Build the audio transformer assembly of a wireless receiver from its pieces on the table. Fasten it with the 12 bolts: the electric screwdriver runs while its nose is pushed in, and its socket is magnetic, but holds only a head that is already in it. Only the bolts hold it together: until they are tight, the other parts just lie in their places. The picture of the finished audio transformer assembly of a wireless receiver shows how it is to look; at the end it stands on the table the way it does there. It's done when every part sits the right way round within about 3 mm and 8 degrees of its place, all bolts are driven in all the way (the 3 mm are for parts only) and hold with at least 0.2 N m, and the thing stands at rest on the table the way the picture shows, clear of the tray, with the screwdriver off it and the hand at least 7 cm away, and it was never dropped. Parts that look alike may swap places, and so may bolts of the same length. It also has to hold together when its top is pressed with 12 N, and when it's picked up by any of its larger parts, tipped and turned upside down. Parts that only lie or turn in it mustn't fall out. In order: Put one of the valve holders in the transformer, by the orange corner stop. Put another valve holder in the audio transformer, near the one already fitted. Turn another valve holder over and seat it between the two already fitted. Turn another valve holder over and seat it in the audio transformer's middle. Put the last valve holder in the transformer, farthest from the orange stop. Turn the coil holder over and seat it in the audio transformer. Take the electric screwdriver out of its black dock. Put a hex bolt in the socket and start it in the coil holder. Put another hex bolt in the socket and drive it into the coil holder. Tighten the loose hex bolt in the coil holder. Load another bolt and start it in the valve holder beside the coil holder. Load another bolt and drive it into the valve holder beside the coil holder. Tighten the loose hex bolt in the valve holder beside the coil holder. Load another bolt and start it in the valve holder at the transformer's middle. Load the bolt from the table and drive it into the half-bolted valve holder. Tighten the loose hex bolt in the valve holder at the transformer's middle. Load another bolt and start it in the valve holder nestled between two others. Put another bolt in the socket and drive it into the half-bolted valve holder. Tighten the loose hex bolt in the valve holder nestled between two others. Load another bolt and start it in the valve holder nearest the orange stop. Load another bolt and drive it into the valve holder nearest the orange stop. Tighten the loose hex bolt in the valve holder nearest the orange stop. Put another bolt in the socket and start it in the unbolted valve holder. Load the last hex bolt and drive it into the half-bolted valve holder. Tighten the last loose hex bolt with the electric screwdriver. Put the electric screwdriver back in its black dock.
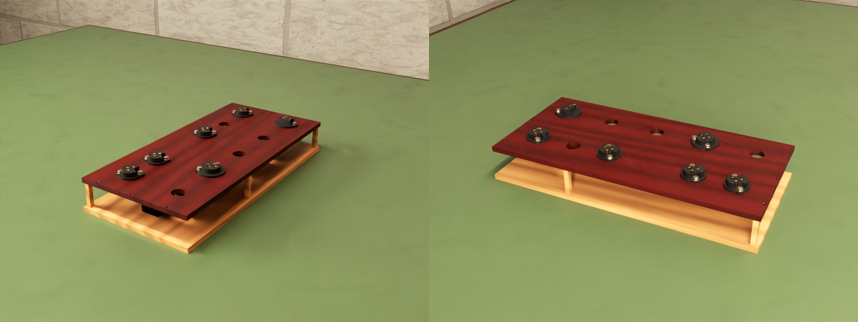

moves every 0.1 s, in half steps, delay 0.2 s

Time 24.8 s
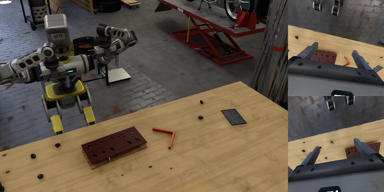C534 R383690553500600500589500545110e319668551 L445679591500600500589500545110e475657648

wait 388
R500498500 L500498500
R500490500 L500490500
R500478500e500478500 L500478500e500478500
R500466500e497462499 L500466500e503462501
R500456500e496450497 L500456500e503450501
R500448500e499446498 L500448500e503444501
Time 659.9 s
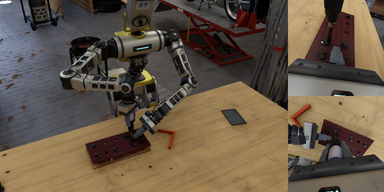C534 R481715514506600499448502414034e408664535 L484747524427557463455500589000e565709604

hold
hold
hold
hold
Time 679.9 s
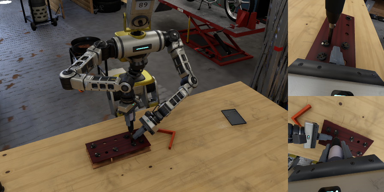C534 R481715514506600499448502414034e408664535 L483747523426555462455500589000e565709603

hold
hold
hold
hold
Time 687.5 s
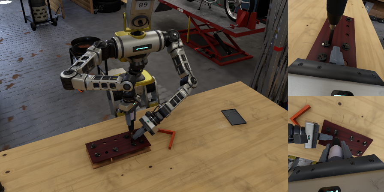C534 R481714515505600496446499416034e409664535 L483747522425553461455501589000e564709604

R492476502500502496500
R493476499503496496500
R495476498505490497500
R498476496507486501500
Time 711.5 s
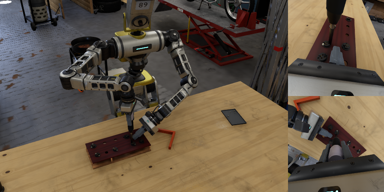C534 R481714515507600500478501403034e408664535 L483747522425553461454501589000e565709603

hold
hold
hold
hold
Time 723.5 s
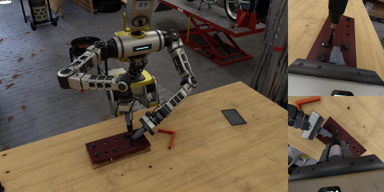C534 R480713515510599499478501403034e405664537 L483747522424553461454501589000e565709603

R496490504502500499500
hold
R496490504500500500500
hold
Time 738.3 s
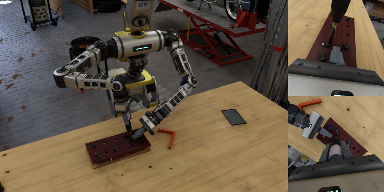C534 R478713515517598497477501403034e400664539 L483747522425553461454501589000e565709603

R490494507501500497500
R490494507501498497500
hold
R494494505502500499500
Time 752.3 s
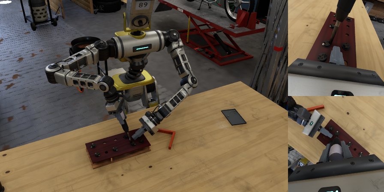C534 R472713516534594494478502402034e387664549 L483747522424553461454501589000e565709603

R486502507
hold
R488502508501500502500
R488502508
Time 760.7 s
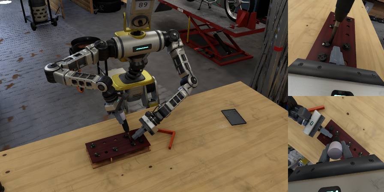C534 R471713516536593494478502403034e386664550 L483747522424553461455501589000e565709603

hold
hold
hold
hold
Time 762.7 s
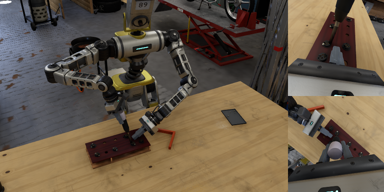C534 R471713516535593494478502403034e386664550 L483747522424553461454501589000e565709603

hold
hold
hold
hold
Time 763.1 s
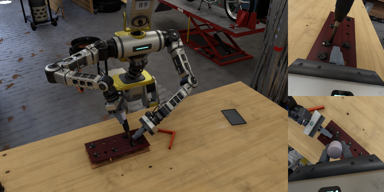C534 R472713516535593493478501403034e386664549 L483747522425553461454501589000e565709603

hold
hold
hold
hold
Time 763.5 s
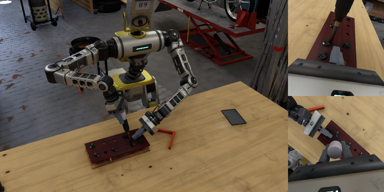C534 R472713516535593493478501402034e386664549 L483747522424553461454501589000e565709603

hold
hold
hold
hold
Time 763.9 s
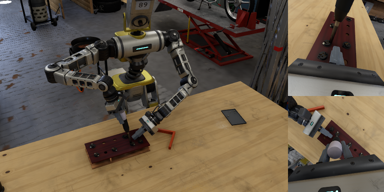C534 R472713516535593494478502402034e386664549 L483747522424553461454501589000e565709603

hold
hold
hold
hold
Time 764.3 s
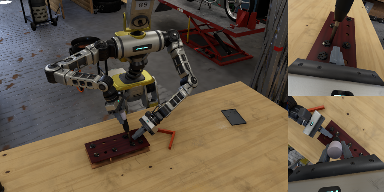C534 R472713516535593494478502403034e386664549 L483747522424553461455501589000e565709603

hold
hold
hold
R495506507502500504524
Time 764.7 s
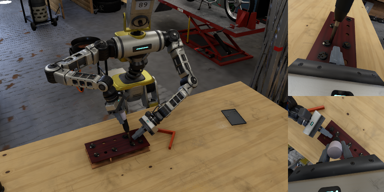C534 R472713516535593494478502403034e386664549 L483747522424553461455501589000e565709603

hold
hold
hold
R498498501503502501500
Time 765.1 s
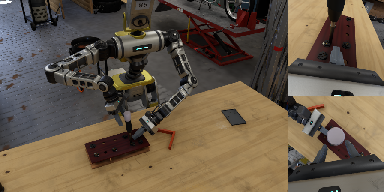C534 R471714517534594494478502403058e386664549 L483747522424553461455501589000e565709603

R498498501504510500500
R499498503509522500500
R500500504513534500500
R499500503516544501500
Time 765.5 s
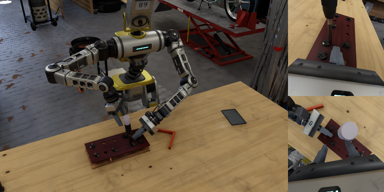C534 R471714517533594495473505404058e387664549 L483747522424553461455501589000e565709603

R501500502519550502500
R501500502519552502500e507494492
R501500502519550502500
R500502500519550502500
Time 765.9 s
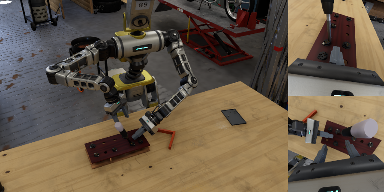C534 R471714517531595496446515417058e388664548 L483747522424553461455501589000e565709603

R501502502517552503500
R501500502516552501500
R503500501516552501500
R503500501517552503500
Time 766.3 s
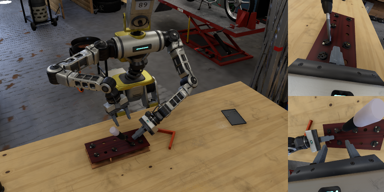C534 R472715517529596498416524451058e390664546 L483747522425553461454501589000e565709603

R501500502517552503500
R500498500514552502500
R500498500513550503500
R500498500513540503500
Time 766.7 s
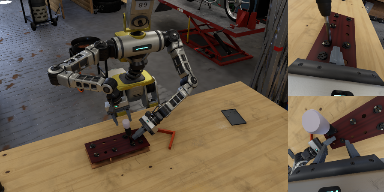C534 R472716517527596499404526490058e391665545 L483747522424552461454501589000e565709603

R500496500510528502500
R501494502504516500500
hold
R500494500
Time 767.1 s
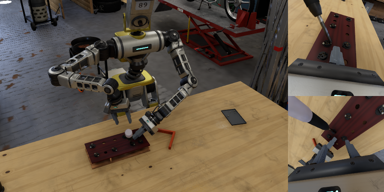C534 R472717517525597500405524518058e392665545 L483747522424552461454501589000e565709603

hold
hold
hold
hold
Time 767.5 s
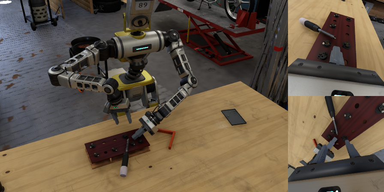C534 R472717517525597499405525519058e392665545 L483747522424552461454501589000e565709603

hold
hold
hold
hold
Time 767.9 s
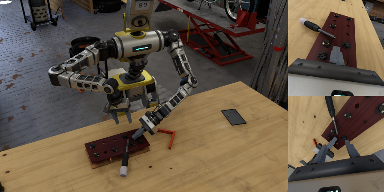C534 R472717517525597499405525519058e392665545 L483747522424552460454501589000e565709603

hold
hold
hold
hold
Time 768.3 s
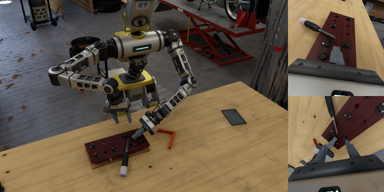C534 R472716517525597499405525519058e392665545 L482747522425552460454501589000e565709603

hold
hold
hold
hold
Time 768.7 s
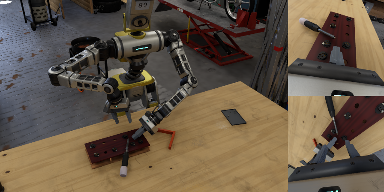C534 R472716517525597499405525519058e392665545 L482747522425552461454501589000e565709603

hold
hold
hold
hold
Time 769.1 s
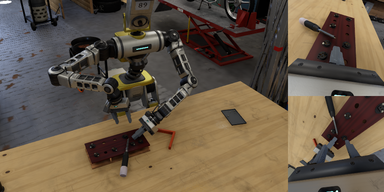C534 R472716517525597499405525519058e392665545 L482747522425553461454501589000e565709603

hold
hold
hold
hold
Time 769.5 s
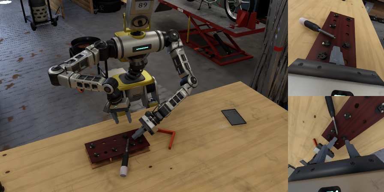C534 R472716517525597499405525519058e392665545 L482747523425553461454501589000e565709603

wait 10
L508552512
hold
hold
hold
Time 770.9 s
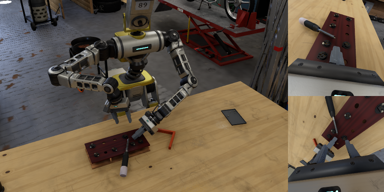C534 R472716517525597499405525519058e392665545 L482747523425553461454501589000e565709603

hold
hold
hold
hold
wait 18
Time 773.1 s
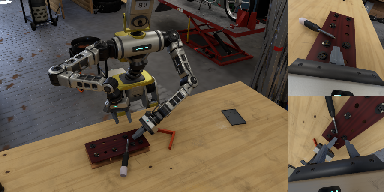C534 R472716517525597499405525519058e392665545 L482747523425553461454501589000e565709603

hold
hold
hold
hold
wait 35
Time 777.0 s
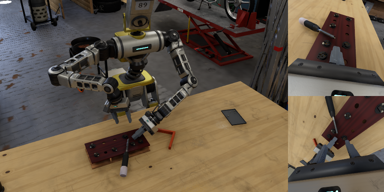C534 R472716517525597499405525519058e392665545 L482747523425553461454501589000e565709603

hold
hold
hold
hold
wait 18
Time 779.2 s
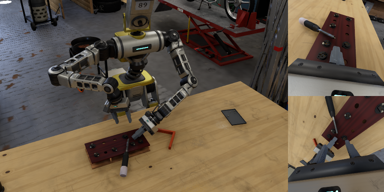C534 R472716517525597499405525519058e392665545 L482747523425553461454501589000e565709603

hold
hold
hold
hold
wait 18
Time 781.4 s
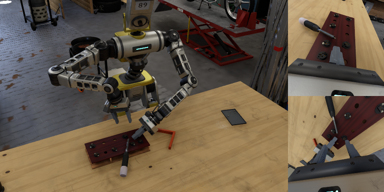C534 R472716517525597499405525519058e392665545 L482747523425553461454501589000e565709603

hold
hold
hold
hold
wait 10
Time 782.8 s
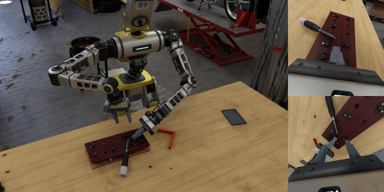C534 R472716517525597499405525519058e392665545 L482747523425553461454501589000e565709603

hold
hold
hold
hold
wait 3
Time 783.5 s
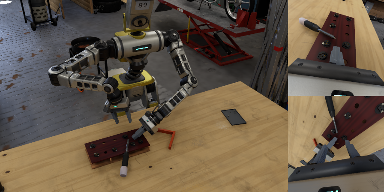C534 R472716517525597499405525519058e392665545 L482747523425553461454501589000e565709603

hold
hold
hold
hold
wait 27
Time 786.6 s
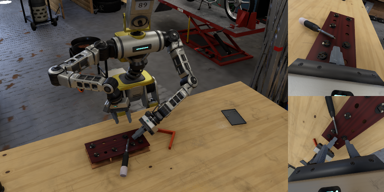C534 R472716517525597499405525519058e392665545 L482747523425553461454501589000e565709603

hold
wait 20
R501502497500500500503
R500504491501500502500 L508550512
R499510480502498504495 L508546512
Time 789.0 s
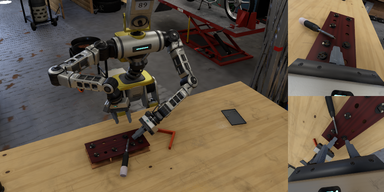C534 R472716517525597499405525519058e392665545 L482747523425553461454501589000e565709603

R500518464505496506500 L508540512
R498526447507496510500 L508532512
R498534429508494512500e549504469 L509522509
R497540419509492513500 L512508510
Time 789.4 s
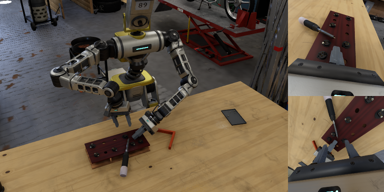C534 R472719512522598502404521518056e395666543 L483747523425554461455501589000e565709603

R499546409510492515500 L520492512
R501552408510492515500 L528474515503500496540
R504548419509494513500 L542454521500500500540
R504544433508494512500 L558448531500500500540
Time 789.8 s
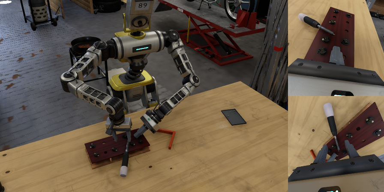C534 R472728493511599511401510513056e408668535 L486746525427557463455500589000e568708603

R503546452506494508500 L569444535500500500517
R504548467504496507500 L573444535
R503544483 L572444536
R503538496 L569446535
